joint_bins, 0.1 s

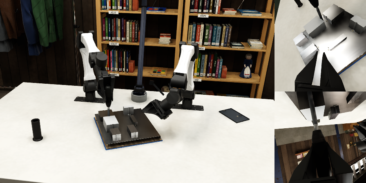R joints 31 -21 134 3 90 0, 381 -106 165, 77 46 -44, -51 86 1, 32. L joints 12 12 111 35 45 83, 389 74 124, 11 -75 -65, -85 28 -46, 14. Camera 1689 208 791, -91 -12 -40, -14 99 2

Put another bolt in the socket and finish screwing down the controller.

128 128 129 127 128 128 76 118 128 128 133 132 110 49
